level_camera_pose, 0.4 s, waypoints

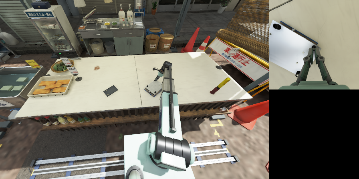R 262 781 758, -28 96 8, 25 0 97, 6. Base. Head -5 52. Camera 852, 0 79 61, 100 0 0
R566695440472596508525500597006 B500500500 E500500

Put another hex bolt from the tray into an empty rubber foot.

R566696440471595508526500597020 B500501500 E497499
